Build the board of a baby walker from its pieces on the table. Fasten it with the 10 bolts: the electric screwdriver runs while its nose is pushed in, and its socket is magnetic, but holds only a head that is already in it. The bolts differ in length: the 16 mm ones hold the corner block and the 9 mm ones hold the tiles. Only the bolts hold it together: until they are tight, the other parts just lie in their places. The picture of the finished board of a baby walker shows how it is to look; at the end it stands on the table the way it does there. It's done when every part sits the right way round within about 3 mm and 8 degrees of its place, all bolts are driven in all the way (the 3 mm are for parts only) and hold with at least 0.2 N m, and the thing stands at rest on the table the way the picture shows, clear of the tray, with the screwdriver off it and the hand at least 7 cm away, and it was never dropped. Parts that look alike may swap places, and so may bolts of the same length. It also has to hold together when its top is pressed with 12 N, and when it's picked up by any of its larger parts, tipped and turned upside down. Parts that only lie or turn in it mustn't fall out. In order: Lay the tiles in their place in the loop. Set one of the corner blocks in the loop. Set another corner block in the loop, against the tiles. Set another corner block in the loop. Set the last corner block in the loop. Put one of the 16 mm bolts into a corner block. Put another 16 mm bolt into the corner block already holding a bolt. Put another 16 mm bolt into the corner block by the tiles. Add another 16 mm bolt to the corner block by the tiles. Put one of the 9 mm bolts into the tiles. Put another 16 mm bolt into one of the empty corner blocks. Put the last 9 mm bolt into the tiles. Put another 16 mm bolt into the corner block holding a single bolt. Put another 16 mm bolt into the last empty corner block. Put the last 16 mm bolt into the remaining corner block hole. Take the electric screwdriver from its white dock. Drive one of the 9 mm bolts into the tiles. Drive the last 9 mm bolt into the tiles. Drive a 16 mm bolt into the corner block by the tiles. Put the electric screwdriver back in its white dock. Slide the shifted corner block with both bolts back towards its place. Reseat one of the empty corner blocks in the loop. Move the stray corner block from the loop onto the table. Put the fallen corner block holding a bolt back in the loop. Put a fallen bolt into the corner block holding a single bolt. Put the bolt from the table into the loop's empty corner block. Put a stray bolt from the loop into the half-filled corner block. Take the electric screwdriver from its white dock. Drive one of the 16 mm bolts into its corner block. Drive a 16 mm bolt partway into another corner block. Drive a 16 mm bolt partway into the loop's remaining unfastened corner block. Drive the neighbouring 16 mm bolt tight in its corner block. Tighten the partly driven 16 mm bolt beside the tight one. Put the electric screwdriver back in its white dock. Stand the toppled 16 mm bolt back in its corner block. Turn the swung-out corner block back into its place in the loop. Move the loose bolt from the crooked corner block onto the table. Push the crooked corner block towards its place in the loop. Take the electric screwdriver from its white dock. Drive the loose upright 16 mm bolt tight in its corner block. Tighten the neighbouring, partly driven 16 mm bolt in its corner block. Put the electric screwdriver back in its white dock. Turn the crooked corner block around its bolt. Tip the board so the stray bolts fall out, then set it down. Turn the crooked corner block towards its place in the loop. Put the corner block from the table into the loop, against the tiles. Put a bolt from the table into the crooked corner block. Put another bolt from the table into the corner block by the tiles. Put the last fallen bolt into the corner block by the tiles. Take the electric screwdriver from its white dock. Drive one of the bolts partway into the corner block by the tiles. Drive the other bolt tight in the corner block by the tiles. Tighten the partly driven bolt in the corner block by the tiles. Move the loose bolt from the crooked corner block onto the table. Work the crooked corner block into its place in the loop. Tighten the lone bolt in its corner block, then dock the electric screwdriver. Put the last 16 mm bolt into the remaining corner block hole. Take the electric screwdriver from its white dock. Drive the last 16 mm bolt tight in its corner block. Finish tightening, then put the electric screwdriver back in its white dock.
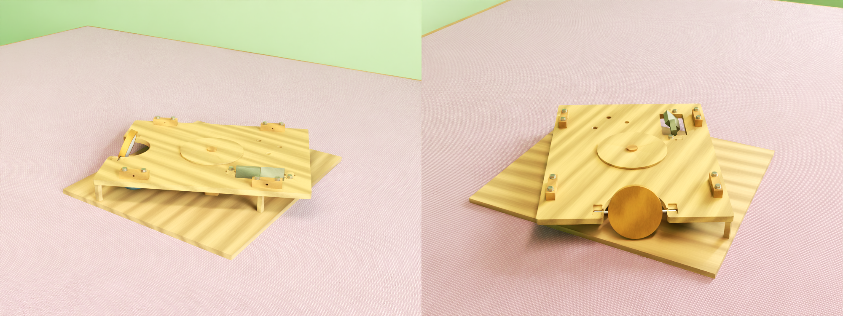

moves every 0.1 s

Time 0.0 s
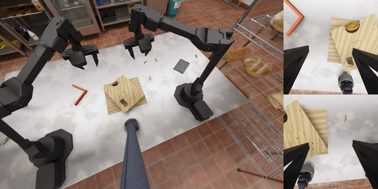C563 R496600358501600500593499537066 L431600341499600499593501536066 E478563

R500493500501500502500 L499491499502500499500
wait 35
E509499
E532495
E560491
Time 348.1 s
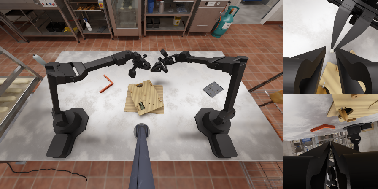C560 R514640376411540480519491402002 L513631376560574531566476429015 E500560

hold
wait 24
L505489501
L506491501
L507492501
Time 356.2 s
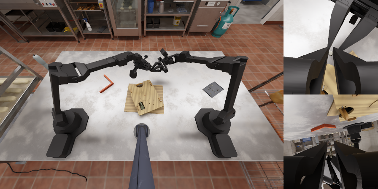C560 R514640376410539480518491402011 L515633377560574530566476429006 E500560

R513478504505500502500 L500479501
R527478507509499501500 L498474498
R539478511513498499500 L496469493503501497500
R547484513518498496500 L498467483504504498500
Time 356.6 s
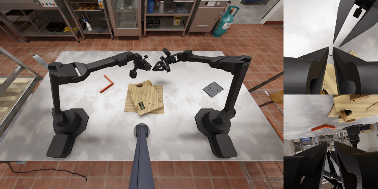C560 R520639378411541480520496402011 L514633376560574530566476429006 E500560

R550490513522497494500 L505469472505508500500
R550495510524496493500 L516482460505512502500
R549497509525494492500 L526496450505515504500
R550498508524494491500 L529501445505516505500
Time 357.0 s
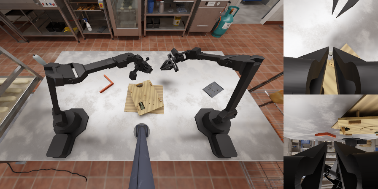C560 R536641381416552487525516405011 L517632367560575527559480422006 E500560

R551498507524493490500 L529504443505517506500
R552499506524493489500 L527507443505517506500
R552499504523492489507 L525505444506517506500
R551499501522491489500 L523503445506517505500
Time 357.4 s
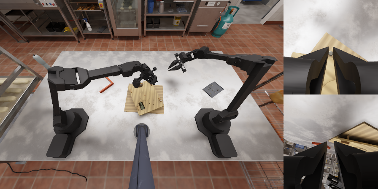C560 R552644383423564493537535414013 L525637349558580519545488411006 E500560

R551500499521490488500 L521505445506517505500
R552500498521489487500 L517509449506516504500
R554500496521489487500 L513513455505514504500
R555499495520488487500 L509515466504510503500
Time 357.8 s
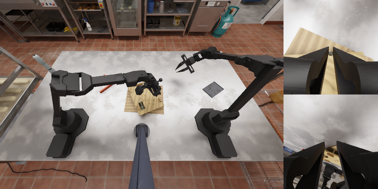C560 R569647382434575499552545428018 L531641331555582513529496404006 E500560

R555499493519488486500 L506516478503506502500
R554499492517487486500 L504512489502503500500
R552499490516486485500 L503508496
R552498489516485485500
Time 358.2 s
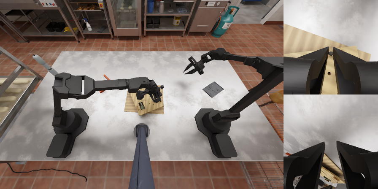C560 R586650379445584503569547446018 L532647326553584512524498403006 E500560

R553498487515485485500
R552498485514484485500
R551499483513484484500
R550498482512483484500
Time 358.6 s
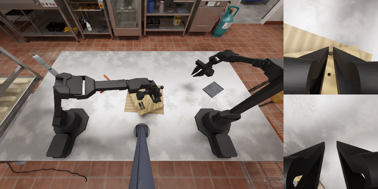C560 R603652374459591506585541466018 L532648326553584512524498403006 E500560

R550498482510483484500
R551497480509483484500
R550498478508482484500
R549497475507481484500
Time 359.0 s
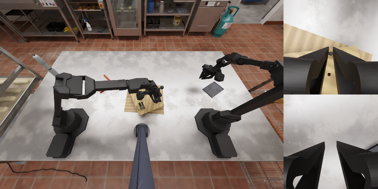C560 R618653368473596507595528488018 L532648326553584512524498403006 E500560

R548497473506481484500
R547496472504481484500
R545497471503481484500
R542499470502481484500
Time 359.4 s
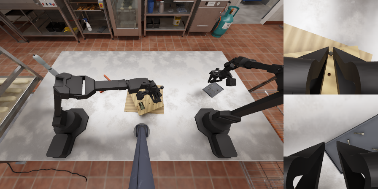C560 R633654358488599506599511511018 L532648326553584512524498403006 E500560

R539502470501482485500
R532509474500484488500
R524516480499488491500
R515518488500492494500
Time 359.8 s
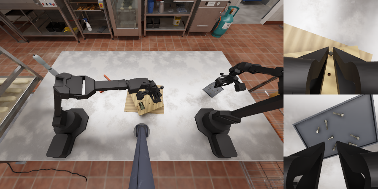C560 R644657349500600504595499530018 L532648326553584512524498403006 E500560

R508517494
hold
R502506499
hold
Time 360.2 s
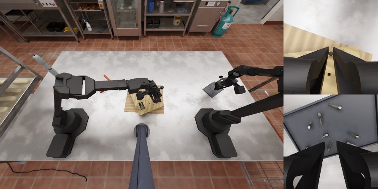C560 R646662348503600504594496533018 L532648326553584512524498403006 E500560

hold
hold
hold
hold
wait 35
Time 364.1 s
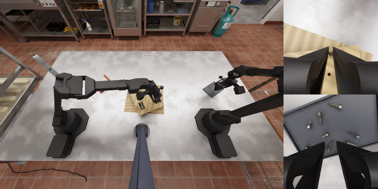C560 R646662348503600504594496533018 L532649326553584512524499403006 E500560

hold
hold
L502493500
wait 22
R501500501 L502493501
R500503501 L502495502
R500505501 L502496503
R499507500 L502498503
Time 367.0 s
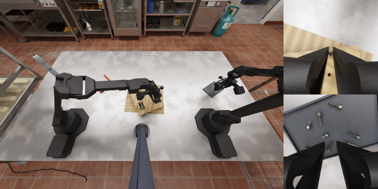C560 R646663348503600504594496533018 L532649326553584512523499403006 E500560

R499508500 L502499503
R499507500 L502499503
R499506500 L502498503
R500504501 L502498503
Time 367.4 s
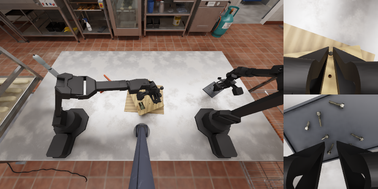C560 R645665348503600504594496533018 L532650326553584512523499403006 E500560

R500504501 L502498503
R500503501 L501498502
R500503501 L501497502
R500503501 L501497502
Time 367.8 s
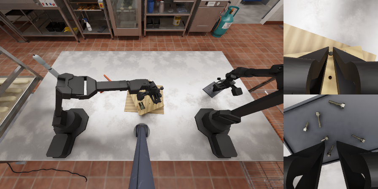C560 R645667348503600504594496533018 L533651326554584512523499403006 E500560

hold
hold
R500502500500500500482
hold
hold
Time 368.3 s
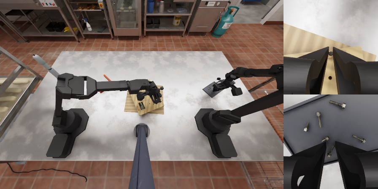C560 R645667348503600504594496533009 L533651326554583512523499403006 E500560

L500497502500500499500
R501502500
hold
hold
hold
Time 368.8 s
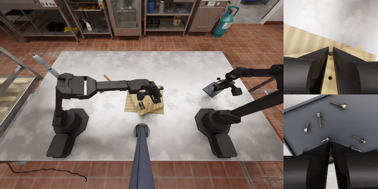C560 R645667348503600504594496533002 L533651326554583512523499403006 E500560

hold
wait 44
R501501500 L500496502
R502493502501500499500 L502484502501500497500
R502483504502500499500 L503471502501500495500
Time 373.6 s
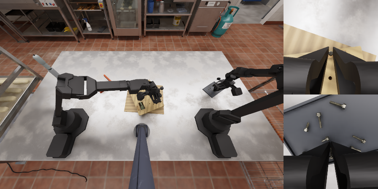C560 R645667348503600504594496533002 L533651326554583512523499403006 E500560

R502472504 L502469502
R502461506 L501470501
R503462506504500498500 L501470500502500495500
R502468506 L501474500
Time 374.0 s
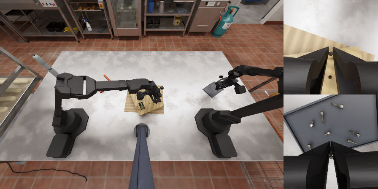C560 R645659347503600504594496533002 L533650326554583512523499403006 E500560

R502477506 L501483500501500497500
L502492500500500498500
L502494500
L502495500
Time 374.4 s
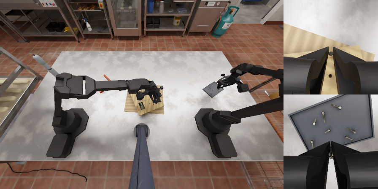C560 R645656347503600504594496533002 L532650326554583512523499403006 E500560

L502496500
L502497500
L502498499
L502499499
